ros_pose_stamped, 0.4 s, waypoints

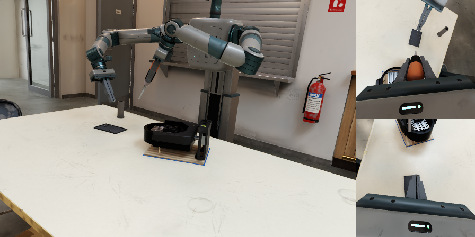R 645 -200 161, 1 56 -83, 100 -6 -3, 2. L 614 18 304, -1 -49 -87, -83 -48 28, 35. Base. Camera 1597 917 475, -78 -57 -26, -60 79 8
right_pose: {position: {x: 0.6449, y: -0.2005, z: 0.1607}, orientation: {x: -0.699, y: -0.653, z: -0.202, w: 0.211}}
right_gripper: {position: 0.0016}
left_pose: {position: {x: 0.6139, y: 0.0182, z: 0.3039}, orientation: {x: 0.852, y: -0.459, z: 0.113, w: 0.225}}
left_gripper: {position: 0.0352}
base: {forward: 0.0000, left: 0.0000, turn_left: 0.000}

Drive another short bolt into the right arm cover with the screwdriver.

right_pose: {position: {x: 0.6467, y: -0.2031, z: 0.1681}, orientation: {x: -0.671, y: -0.673, z: -0.221, w: 0.221}}
right_gripper: {position: 0.0002}
left_pose: {position: {x: 0.6423, y: -0.0666, z: 0.2924}, orientation: {x: 0.829, y: -0.445, z: 0.157, w: 0.299}}
left_gripper: {position: 0.0244}
base: {forward: 0.0000, left: -0.0001, turn_left: 0.000}
